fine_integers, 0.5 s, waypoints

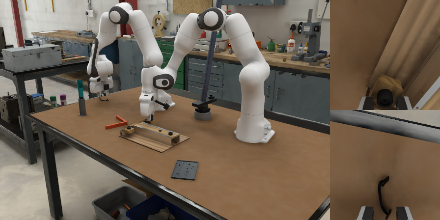R 197 -744 42, 0 0 -100, -98 -19 0, 30. L 323 -108 68, 0 0 -100, 88 47 1, 29. Camera 1456 1134 686, -67 -67 -33, -70 71 -1
19743,-74425,4236,24197,-20036,69,2963,32346,-10759,6806,16178,26922,92,2856

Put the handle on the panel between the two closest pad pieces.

19746,-74426,4240,24197,-20036,74,2963,32446,-10826,9393,16178,26921,92,2856
